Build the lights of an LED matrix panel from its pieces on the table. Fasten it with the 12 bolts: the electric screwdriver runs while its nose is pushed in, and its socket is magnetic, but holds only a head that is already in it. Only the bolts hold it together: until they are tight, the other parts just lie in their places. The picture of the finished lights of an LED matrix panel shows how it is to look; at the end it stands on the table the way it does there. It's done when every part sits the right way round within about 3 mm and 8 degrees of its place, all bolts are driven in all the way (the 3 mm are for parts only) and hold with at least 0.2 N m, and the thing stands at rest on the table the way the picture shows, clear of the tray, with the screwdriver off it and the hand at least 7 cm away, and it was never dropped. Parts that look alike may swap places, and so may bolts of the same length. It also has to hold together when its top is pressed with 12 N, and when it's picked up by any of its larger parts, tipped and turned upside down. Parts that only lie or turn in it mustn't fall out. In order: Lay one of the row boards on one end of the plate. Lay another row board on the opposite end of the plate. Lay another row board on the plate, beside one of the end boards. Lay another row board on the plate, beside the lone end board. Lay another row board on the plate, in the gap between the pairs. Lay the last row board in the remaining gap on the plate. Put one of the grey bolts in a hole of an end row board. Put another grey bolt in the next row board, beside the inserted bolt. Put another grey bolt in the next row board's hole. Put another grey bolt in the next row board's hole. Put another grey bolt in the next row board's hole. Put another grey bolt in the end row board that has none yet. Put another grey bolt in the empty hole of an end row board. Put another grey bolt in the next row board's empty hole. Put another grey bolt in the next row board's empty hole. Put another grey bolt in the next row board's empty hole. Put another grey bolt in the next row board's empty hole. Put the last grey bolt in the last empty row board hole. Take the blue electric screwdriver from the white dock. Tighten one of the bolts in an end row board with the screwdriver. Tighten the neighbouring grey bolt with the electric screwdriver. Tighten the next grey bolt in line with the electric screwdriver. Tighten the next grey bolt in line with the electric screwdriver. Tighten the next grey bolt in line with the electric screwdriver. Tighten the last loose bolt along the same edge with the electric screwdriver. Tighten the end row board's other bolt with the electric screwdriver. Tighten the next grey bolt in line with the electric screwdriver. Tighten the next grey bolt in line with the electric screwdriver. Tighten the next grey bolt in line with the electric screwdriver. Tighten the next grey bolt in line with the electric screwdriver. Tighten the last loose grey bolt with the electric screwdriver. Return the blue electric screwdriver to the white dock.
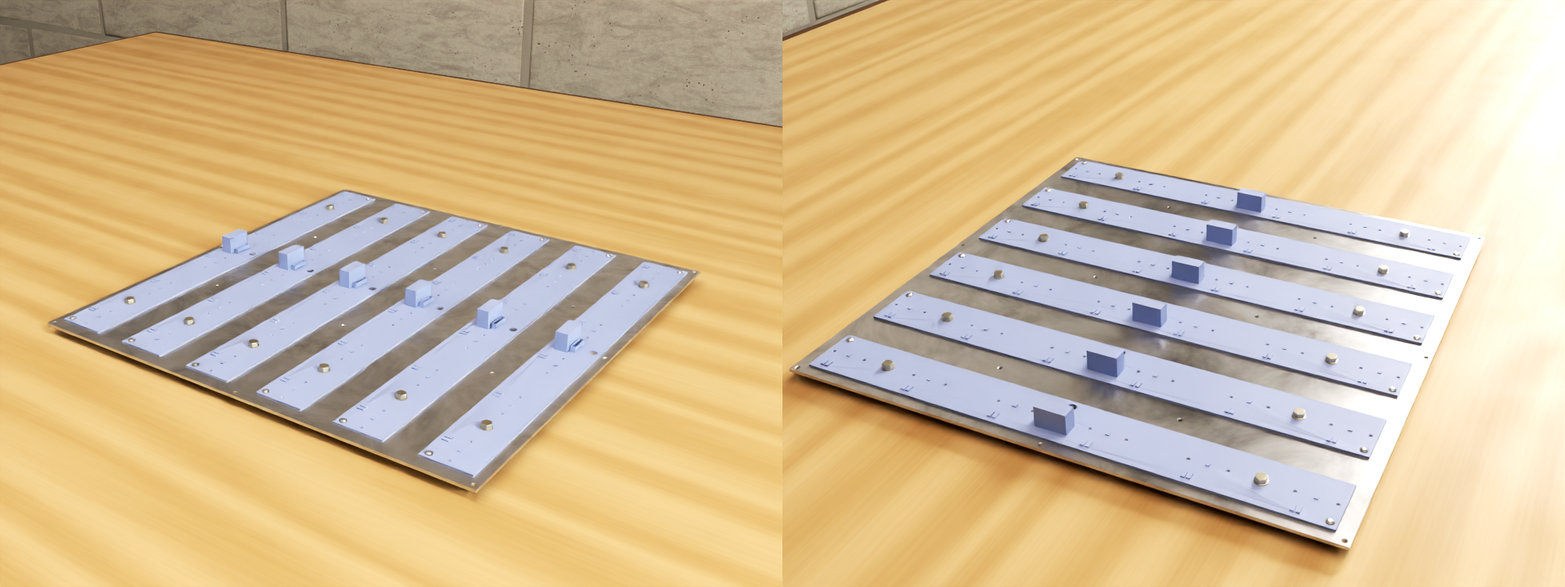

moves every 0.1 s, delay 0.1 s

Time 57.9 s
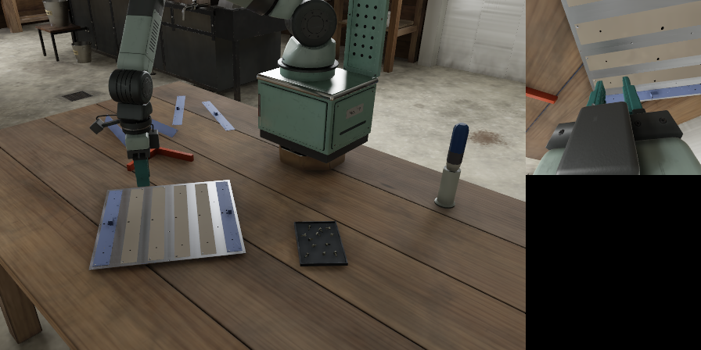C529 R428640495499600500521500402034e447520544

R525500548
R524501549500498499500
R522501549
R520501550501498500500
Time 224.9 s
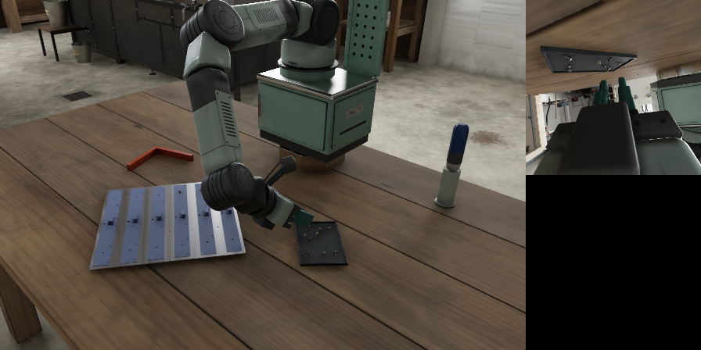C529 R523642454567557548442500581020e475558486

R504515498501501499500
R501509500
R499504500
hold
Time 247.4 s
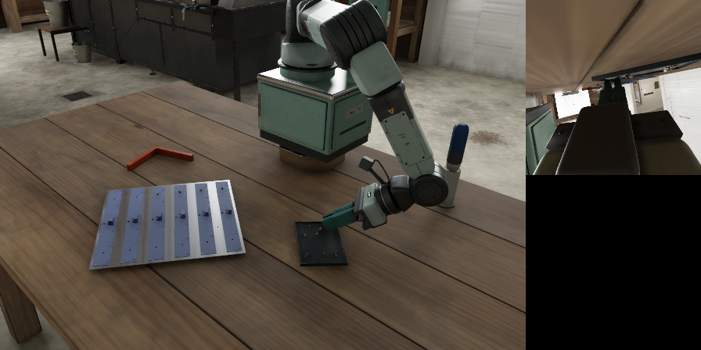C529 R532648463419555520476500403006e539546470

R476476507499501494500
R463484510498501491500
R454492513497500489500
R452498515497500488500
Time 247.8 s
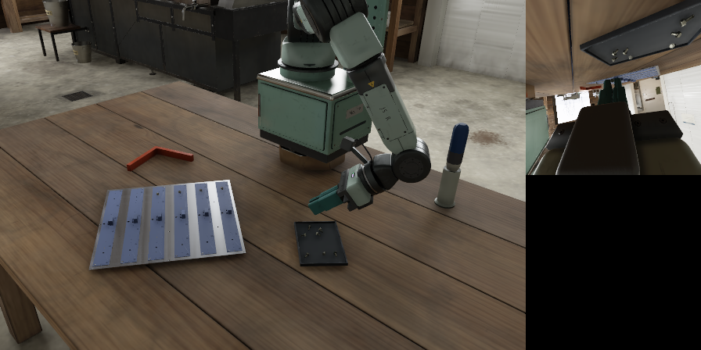C529 R519639466425564518476500403006e522530474

R453500514498500488500e449476516
R449501514498500488500
R451501513497500488500
R450500513497500488500
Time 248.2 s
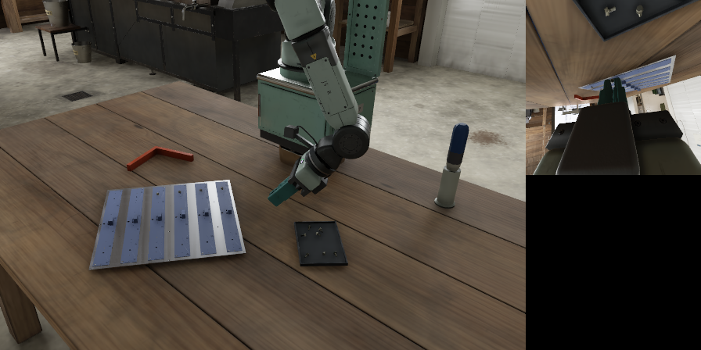C529 R501639472436575516476500403006e505522480

R450500512497500489500
R450501512497500489500e453485535
R451501512497500488500
R452502512497500488500
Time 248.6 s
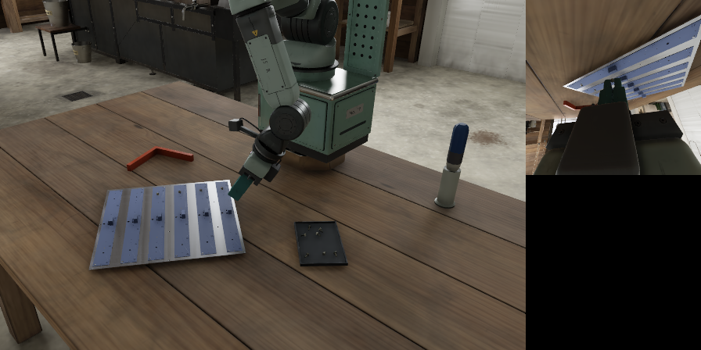C529 R476640478452587512476500403006e480513497

R454503512497500488500
R453502514497500488500
R452500515497500489500
R451500515497500488500
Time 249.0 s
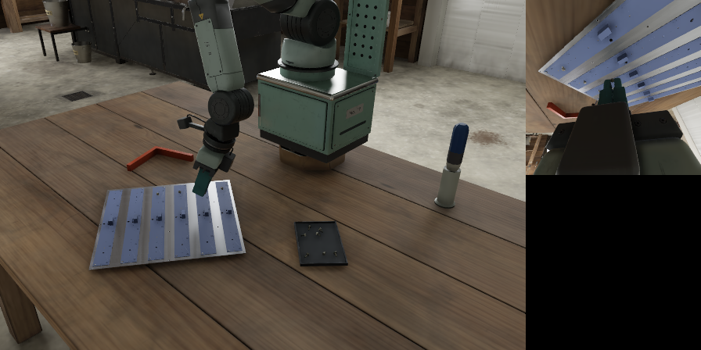C529 R456641484469595508476500403006e466510514

R452500513497500488500e465508546
R451502513497500488500
R453504513497500489500
R453506513497500489500
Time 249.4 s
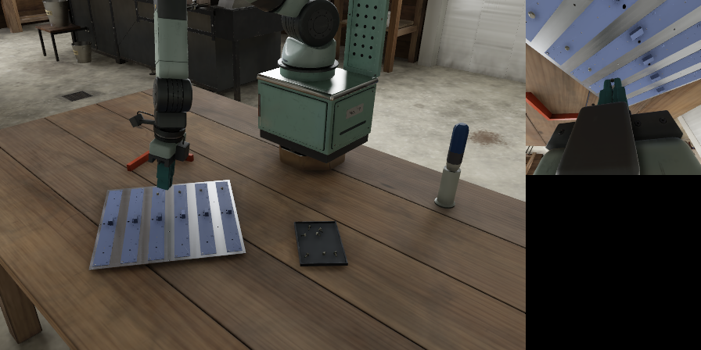C529 R434641490486599504475500403006e451516535

R459509511497499490500
R471514509498499493500
R483516506499500496500
R494513502
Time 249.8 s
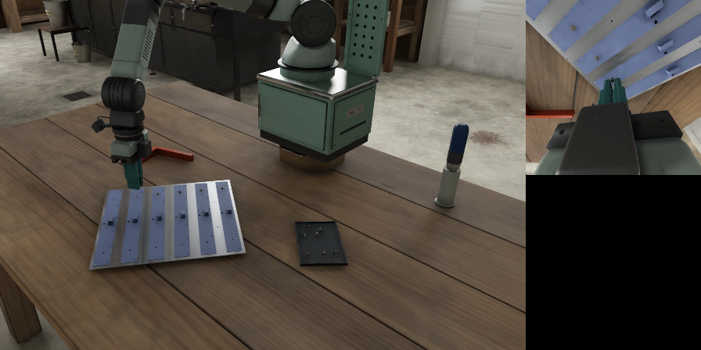C529 R419646495500600500476500403006e442529547

R499509500
hold
hold
hold
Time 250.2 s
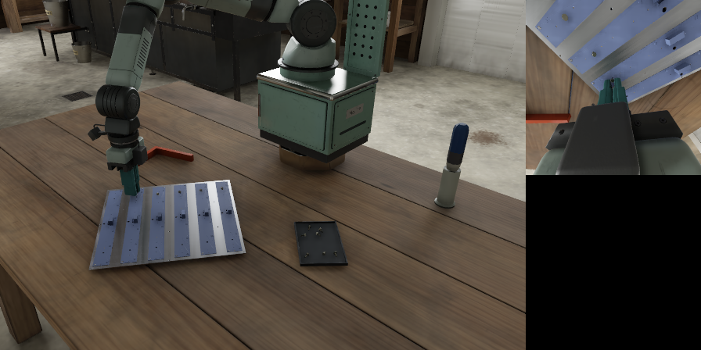C529 R418649495500600500475500403006e442531546

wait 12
R500501499
R500503499
R500504500
R499504501
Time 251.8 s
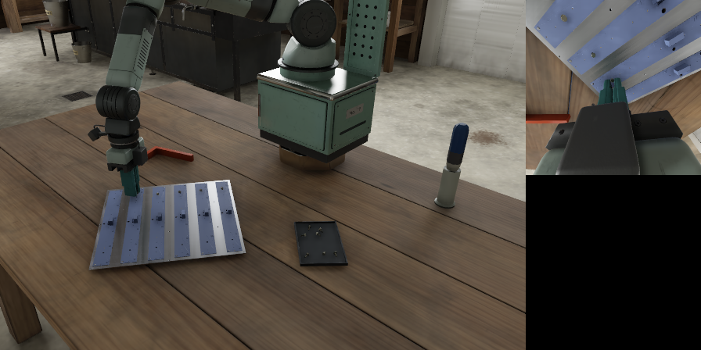C529 R418650495500600500476500403006e442531546

hold
R499502500
hold
R500501500
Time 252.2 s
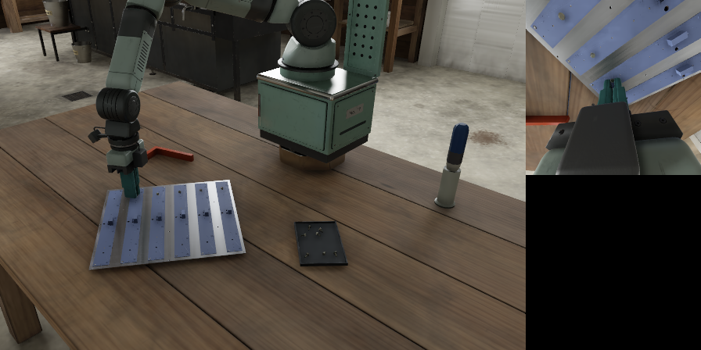C529 R418651495500600500476500403006e442532546

hold
hold
hold
R500500500500500500515
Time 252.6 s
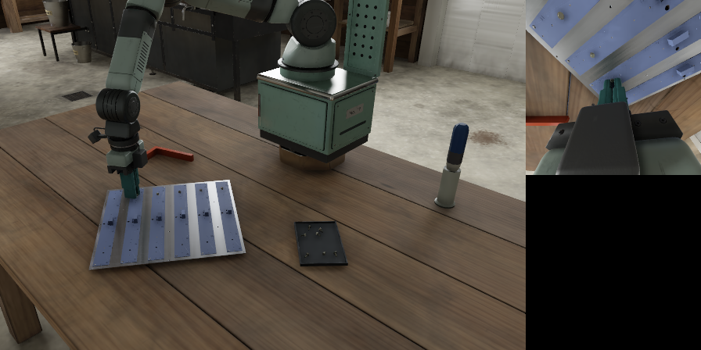C529 R418651495500600500476500403006e442533545

R500500500500500500512
hold
hold
hold
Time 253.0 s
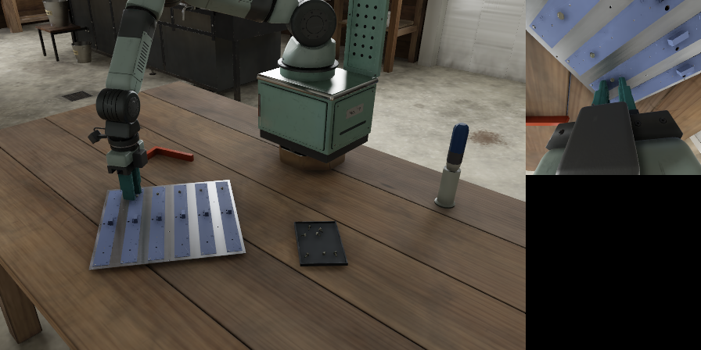C529 R418651495500600500476500403018e442533545

hold
hold
hold
hold
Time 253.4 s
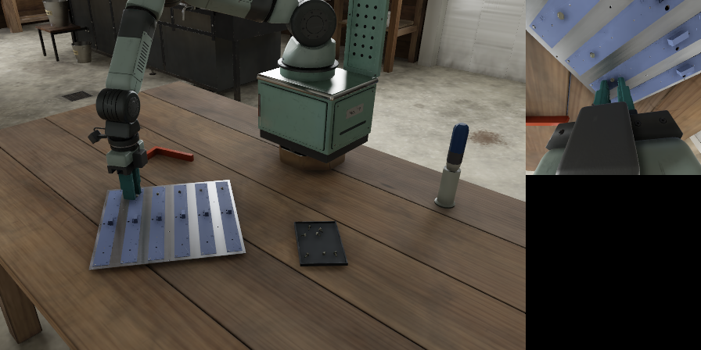C529 R418651495500600500476500403018e442533545

hold
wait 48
R500498500
R500493500
R503486499500499501505
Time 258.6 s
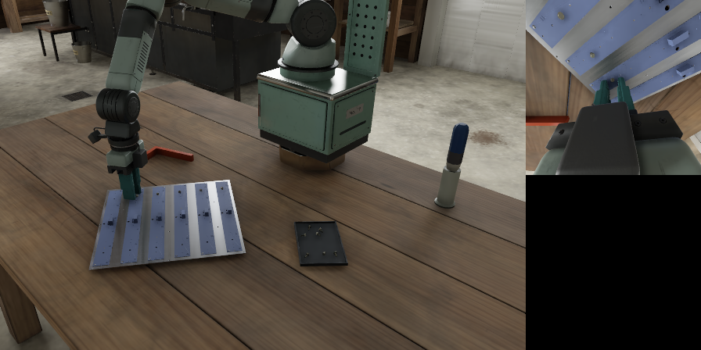C529 R418651495500600500476500403018e442532545

R513480495501499504500e509478495
R525479489502498507500
R536484485502497510500
R542492484503497512497
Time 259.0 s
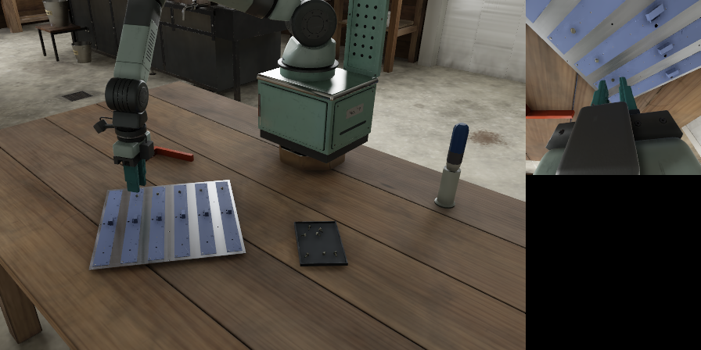C529 R425642492492600501478500402023e448519538

R547496483503497513500
R548497483502497513500e539481447
R548498482502497513500
R548499481502498513500
